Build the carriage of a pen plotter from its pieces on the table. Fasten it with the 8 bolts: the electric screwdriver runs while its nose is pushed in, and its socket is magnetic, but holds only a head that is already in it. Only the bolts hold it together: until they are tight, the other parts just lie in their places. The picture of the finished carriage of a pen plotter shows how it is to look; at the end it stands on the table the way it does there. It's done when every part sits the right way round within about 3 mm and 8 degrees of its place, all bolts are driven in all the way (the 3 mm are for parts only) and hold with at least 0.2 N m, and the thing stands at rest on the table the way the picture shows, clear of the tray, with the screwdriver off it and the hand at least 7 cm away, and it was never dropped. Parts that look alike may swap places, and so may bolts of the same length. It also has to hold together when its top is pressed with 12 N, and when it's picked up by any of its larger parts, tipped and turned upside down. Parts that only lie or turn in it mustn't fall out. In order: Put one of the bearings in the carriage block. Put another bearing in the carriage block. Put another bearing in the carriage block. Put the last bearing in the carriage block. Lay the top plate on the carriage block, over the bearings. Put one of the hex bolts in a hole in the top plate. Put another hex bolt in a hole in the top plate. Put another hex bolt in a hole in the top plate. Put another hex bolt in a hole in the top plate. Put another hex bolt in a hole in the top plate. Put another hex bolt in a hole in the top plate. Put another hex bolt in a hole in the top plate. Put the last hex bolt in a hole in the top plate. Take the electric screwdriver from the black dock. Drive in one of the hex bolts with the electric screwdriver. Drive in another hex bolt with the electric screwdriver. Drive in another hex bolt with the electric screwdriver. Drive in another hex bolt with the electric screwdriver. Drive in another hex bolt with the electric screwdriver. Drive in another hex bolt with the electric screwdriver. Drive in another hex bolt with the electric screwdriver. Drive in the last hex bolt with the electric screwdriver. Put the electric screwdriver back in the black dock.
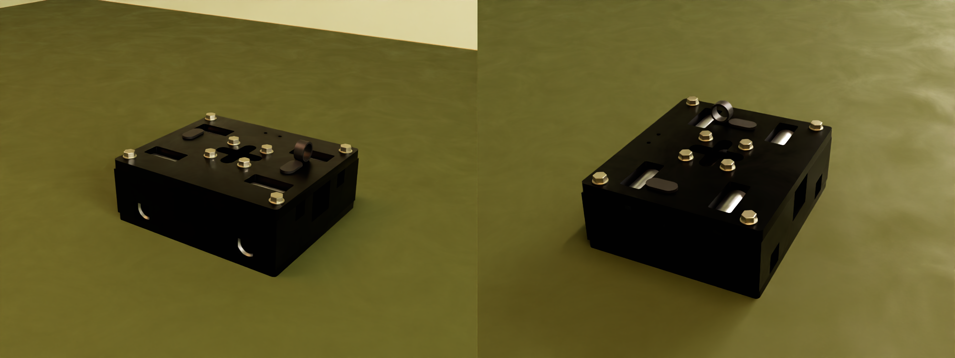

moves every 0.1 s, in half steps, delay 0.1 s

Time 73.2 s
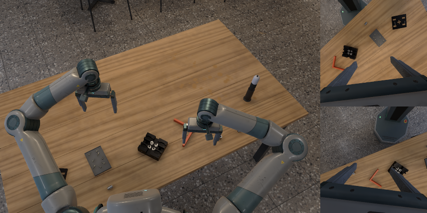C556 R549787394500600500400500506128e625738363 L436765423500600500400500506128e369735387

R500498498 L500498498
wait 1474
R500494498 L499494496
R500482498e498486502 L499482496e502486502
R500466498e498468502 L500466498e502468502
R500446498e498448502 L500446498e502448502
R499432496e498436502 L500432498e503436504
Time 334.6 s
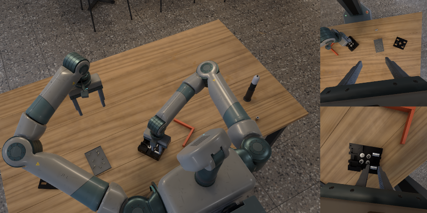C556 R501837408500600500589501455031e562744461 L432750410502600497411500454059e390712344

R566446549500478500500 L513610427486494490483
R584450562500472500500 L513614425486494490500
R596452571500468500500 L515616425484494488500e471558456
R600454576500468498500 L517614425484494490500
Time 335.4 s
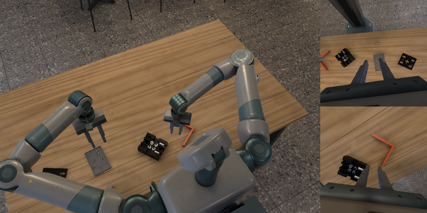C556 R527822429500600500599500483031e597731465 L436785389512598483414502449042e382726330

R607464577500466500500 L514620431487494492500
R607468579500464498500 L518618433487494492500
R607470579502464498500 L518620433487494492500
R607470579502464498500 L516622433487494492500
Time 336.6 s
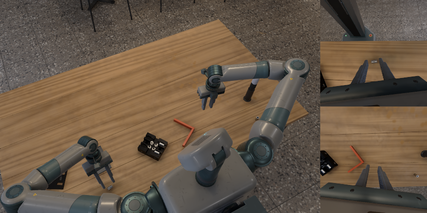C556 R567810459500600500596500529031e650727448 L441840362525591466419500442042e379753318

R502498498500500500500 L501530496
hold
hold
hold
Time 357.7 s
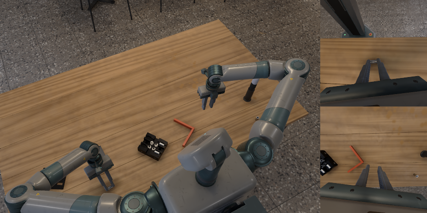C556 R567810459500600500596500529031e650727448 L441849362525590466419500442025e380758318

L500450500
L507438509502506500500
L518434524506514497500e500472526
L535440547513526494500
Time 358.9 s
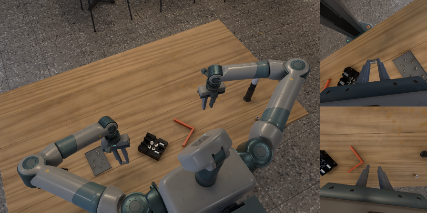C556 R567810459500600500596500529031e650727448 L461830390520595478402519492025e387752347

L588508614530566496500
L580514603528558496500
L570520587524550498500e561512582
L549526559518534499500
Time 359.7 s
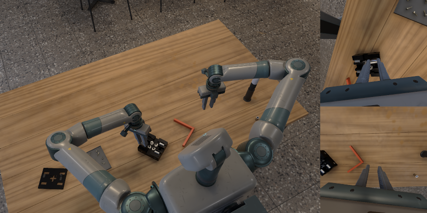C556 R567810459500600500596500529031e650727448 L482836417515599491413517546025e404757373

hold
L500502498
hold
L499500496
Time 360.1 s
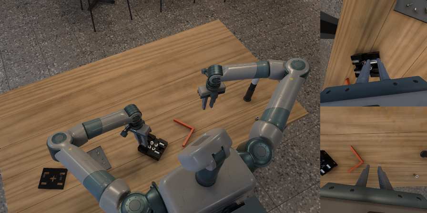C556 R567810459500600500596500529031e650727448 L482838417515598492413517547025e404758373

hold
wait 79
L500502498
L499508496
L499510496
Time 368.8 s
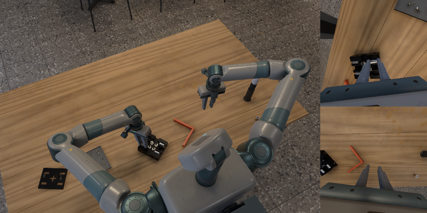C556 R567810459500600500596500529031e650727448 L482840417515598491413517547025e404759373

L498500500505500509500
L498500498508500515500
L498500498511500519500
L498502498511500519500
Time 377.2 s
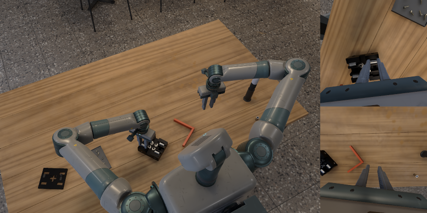C556 R567810459500600500596500529031e650727448 L482842417501600500412501548025e408758378

L497498496500500502506
hold
L500500498
hold
hold
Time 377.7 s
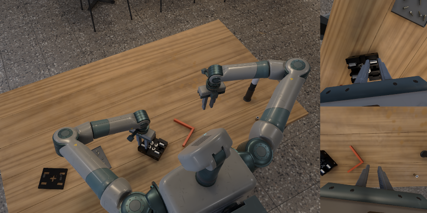C556 R567810459500600500596500529031e650727448 L482842417500600500412500548031e408758378

L500498498
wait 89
R500498498
R506498499500506498500 L500490498
R516498502499512494500 L497482496
R539496502500528486500 L489464494500496500500
R559494503499544478500 L476452487500492500500
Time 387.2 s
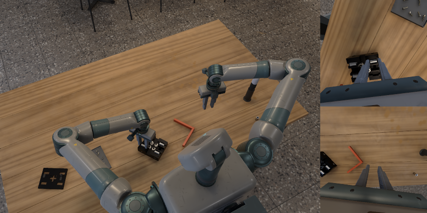C556 R569810459502600499597498525031e650727447 L482840417500600500412500548031e408757378

R581490502501562469500 L449446473500482500500
R597488502503574463500 L423450459500474498500
R606486502506580461500e507490493 L399456446500464498500
R610486504510582458500 L384462439500458500500
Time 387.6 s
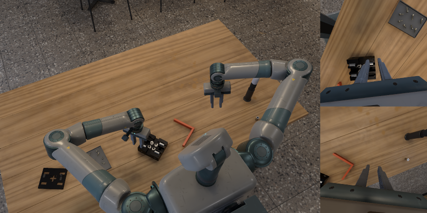C556 R582809460517598497598483492031e652727446 L473832413500600500408500538031e402752373

R612486505516580455500 L377468434500456500500
R614490507519578455500 L375470432500456500500e428474369
R614502507523578452500e502502500 L375472432500454500500
R612518507527576451500 L373472432500454500500
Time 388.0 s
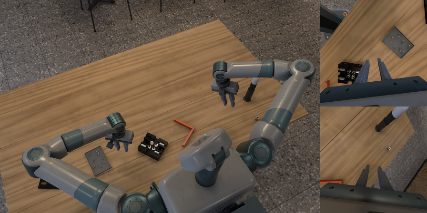C556 R600808461537592492578464449031e654726444 L454827403501600500401500515031e389748353

R612538507533574451500 L373472432498454500500
R612560507537570450500 L373472434498454502500
R612572507541568449500 L373472434498454502500
R614578507543566449500 L373470434500456502500
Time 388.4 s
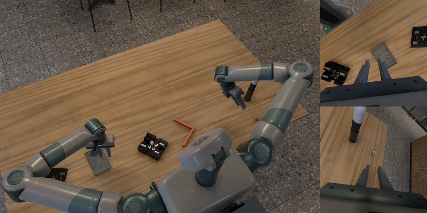C556 R618814463557582488539460417031e655729444 L433823392501600500401501489031e381744329

R616580505547562448500e482542517 L373472432500456500500
R614580503549558448500 L373474432500454500500
R604578503549550452500 L373478432498454500500
R587578503544542459500 L371480432498454502500
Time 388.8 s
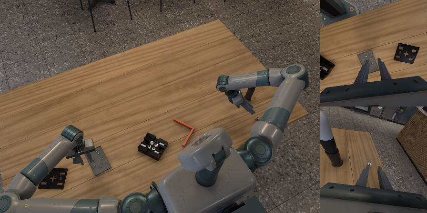C556 R636827464573566483497478402031e653735447 L412818382501600500407501464031e378742307

R563572503534528469500 L373480432498454502500
R541564502523518480500 L373480432500454502500
R520548501513508490500 L375480432500454500500
R510532500 L375480432500454500500
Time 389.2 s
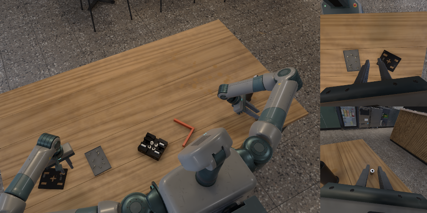C556 R646839465581556482479498402031e649743449 L392816371500600500419500442031e379742289

R504516499 L375482432500456500500
L373482432500456502500
R500502500 L375482436498458502500
L384482441498460502500
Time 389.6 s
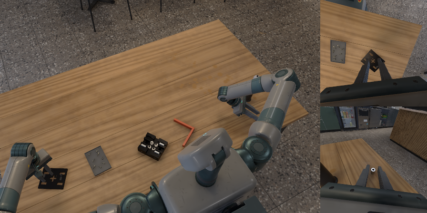C556 R647842465581556482478500402031e648746450 L371813361501600500436501423031e381741277

L408484453498468502500
L434488465500476502500
L463492479500486502500
hold
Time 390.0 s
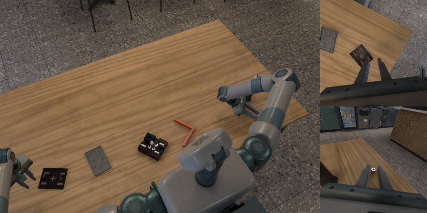C556 R647842465581556482479500402031e647746450 L356811353501600500450501413031e383741273

hold
hold
hold
hold
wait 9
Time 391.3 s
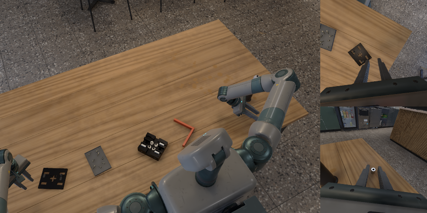C556 R647842465581556482479500402031e647746450 L355810353500600500452500412031e383741272

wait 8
R500502498
R500508498
R499516496
R500526498
R500530498
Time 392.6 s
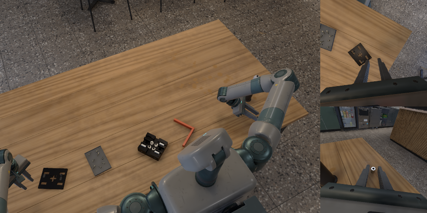C556 R646844465581556482479500402031e647746450 L355810353500600500452500412031e383741272

R500528500
R502522500
R502514500
hold
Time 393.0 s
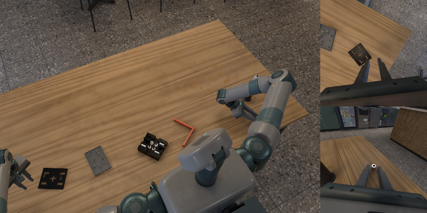C556 R646848465581556482478500402031e645749451 L355810353500600500452500412031e383741272

hold
R500500498500500500469
hold
hold
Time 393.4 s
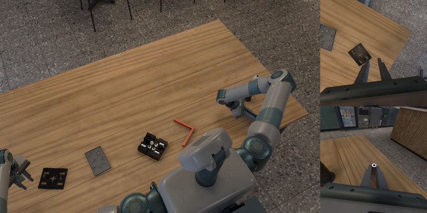C556 R646849465581556482479500402016e645750452 L355810353500600500452500412031e383741272

R502498500
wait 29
R502498498
R502490498
R502480498
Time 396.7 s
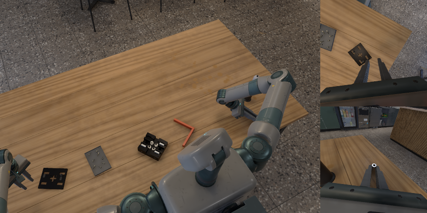C556 R646849465581556482479500402015e645750452 L355810353500600500452500412031e383741272

R500462498
R496450499498500502500
R485442496494496503500
R469442493489490506500
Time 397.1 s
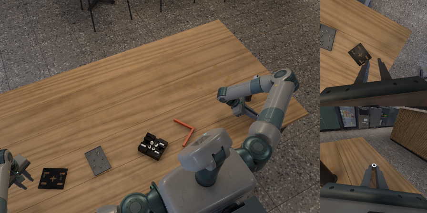C556 R646843465581556482479499402015e647747450 L355810353500600500452500412031e383741272

R439452485479480511500
R410462479470472517500
R385472475461462520500e444482533
R371478473457456521500
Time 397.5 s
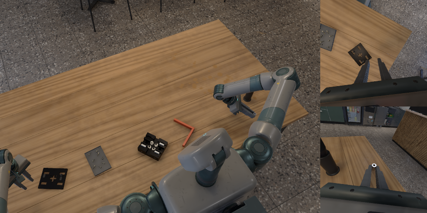C556 R636836463579560485491487401015e647743451 L355810353500600500452500412031e383741272

R364482470455454523500
R361484466453452523500
R359486466453452523500e411490538
R359488466453450523500
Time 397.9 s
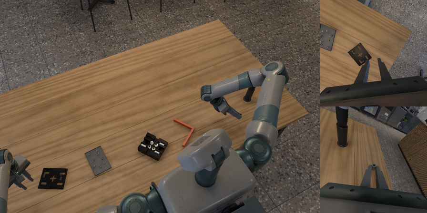C556 R613833458575566489519463409015e635741457 L355810353500600500452500412031e383741272

R357486467453450525500
R357488467453448525500
R358486469453446525500e403494525
R360488468455444523500
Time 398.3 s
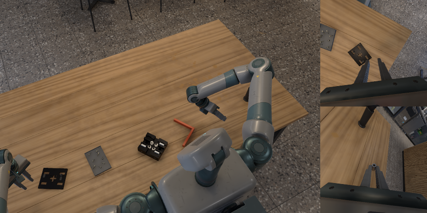C556 R590831453568572492548446431015e620740462 L355811353500600500452500412031e383741272

R362490468455444523500
R363494466455444523500
R363498466455442523500
R361502464455442523500e400512505
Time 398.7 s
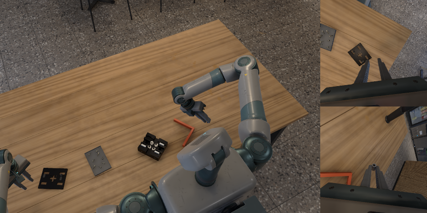C556 R567829448562578493572440465015e604740465 L355811353500600500452500412031e383740272

R361504464455440525500 Le499504504
R359502464455440525500e401514499
R361504466455438525500 Le499514504
R360498468457438525500
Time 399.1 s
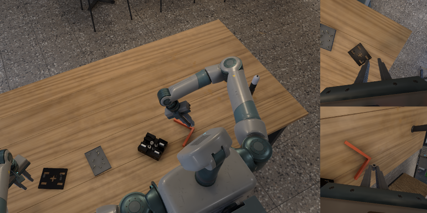C556 R545830442554584492584446507015e588743466 L355811353500600500452500412031e383740272

R359498466457438525500
R361504464457436525500
R359504464457436525500
R359504464457434527500
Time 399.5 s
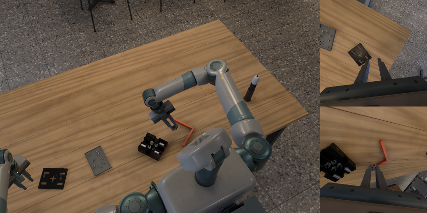C556 R521830437547588488580464548015e572745464 L355811353500600500452500412031e383741272

R361502464459436526500
R370504467463438526500
R389510472469446523500e418526468
R414520477477456520500 Le499502504
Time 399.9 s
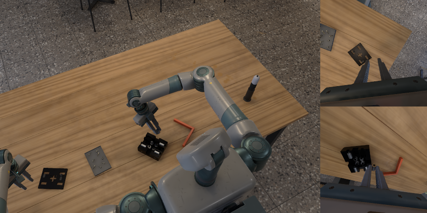C556 R499831432540590483561488579015e556751459 L355811353500600500452500412031e383741272

R445528484484472515500
R471530492
R490526498497494505500
R498518500
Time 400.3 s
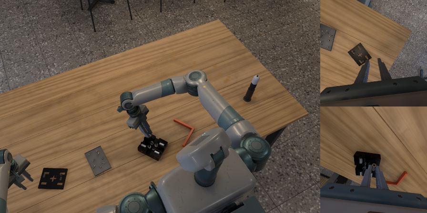C556 R489835429536591481548499588015e548754455 L355811353500600500452500412031e383741272

R500510500
hold
hold
hold
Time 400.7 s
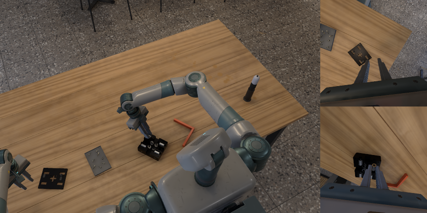C556 R489837429536591481547500588015e547756454 L355811353500600500452500412031e383741272

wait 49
R502502498
R500506498
R499510496
R500510498
R502510498502500502500
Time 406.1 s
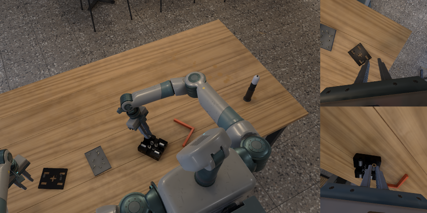C556 R489838429536591481547500588015e547757454 L355811353500600500452500412031e383741272

R504506497
R506504497500500500500
R506502499497500494500
R506500499494500489500
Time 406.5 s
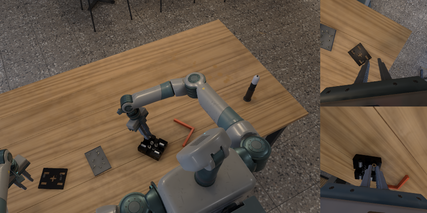C556 R489840429536592482547499588015e547758454 L355811353500600500452500412031e383741272

R504500497492500485500
R504500497491500481500
R504500499491500481500
R504500499491500483500
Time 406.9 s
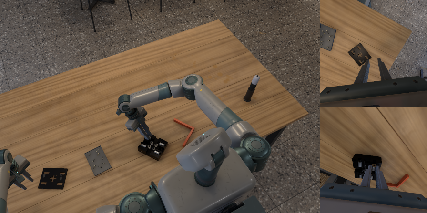C556 R489840429542588478547500588015e543759452 L355811353500600500452500412031e383741272

R504500499494500489500
hold
hold
hold
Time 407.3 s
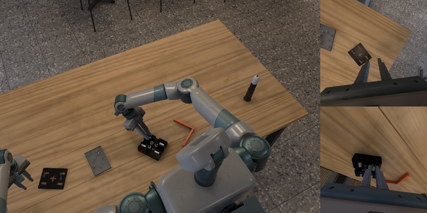C556 R489840429549583474547499588015e539761449 L355811353500600500452500412031e383741272

hold
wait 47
R504498499500500500514
R504498499500500500506
hold
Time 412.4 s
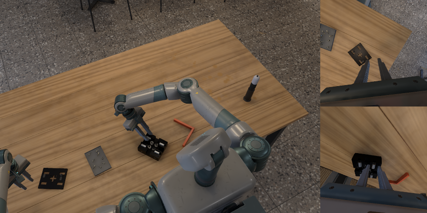C556 R489840429549583474547499588029e539761449 L355811353500600500452500412031e383741272

hold
hold
hold
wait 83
R502496498 L504500501500498500526
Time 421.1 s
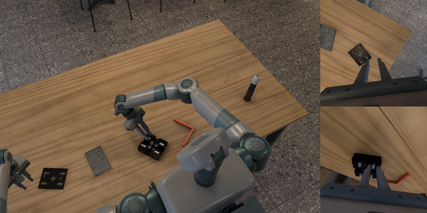C556 R489840429549583474547499588021e539761449 L355811353500600500452500412031e383741272

R502488498 L507504505500494500500
R504476497 L513516516500488500540
R512460502502502502500 L519534532500478500540
R527450508505506503500e532464526 L527554546500470500540
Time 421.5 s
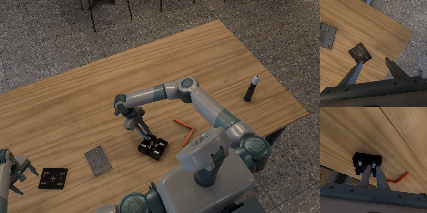C556 R489838429549583474547499588021e539761449 L356812354500600500456500410098e383741273

R551446519511512506500 L535570561500460502500
R575446527515518508500 L539582569500456502500
R596448534520524511500 L539588569500456502500
R609452538522528513500e642448554 L536590563500460500500
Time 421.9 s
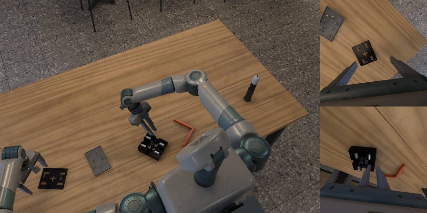C556 R497830432544587477553495585021e548754455 L360824364500600500476500403128e380744280

R615452539524530515500 L532588552500466500500
R619454541522532515500 L524580541502472500500
R619458539522532515500 L518570526502482502500
R621460540520532515500e664462516 L512556514
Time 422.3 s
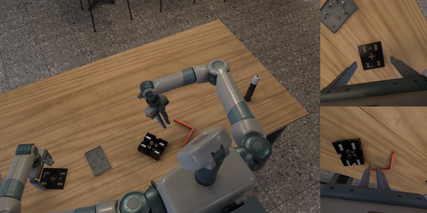C556 R515823439533593483567490573021e572745464 L365838372500600499495499400128e379747291

R621462540521534517500 L507540505e498520516
R626464542519534517500e675468492 L504526499
R628468544519534519500
R626468544519534519500
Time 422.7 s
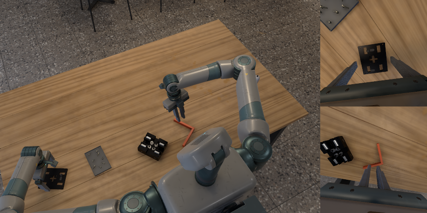C556 R535817446521597489581489558021e600740465 L366845374500600500497500400128e379751294

R626472544517536520500
R622476542515534518500
R613478542513532518500e656494434 L502498500
R598482536513528516500 Le499496508
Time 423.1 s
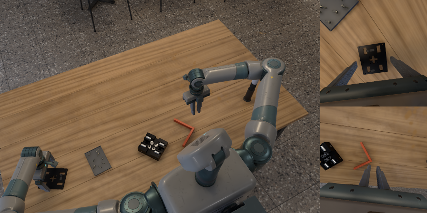C556 R554813453508600495591494541021e630737459 L366845374500600500497500400128e379751293

R575486527508522513500
R551488519505514509500
R530494510503508504500
hold
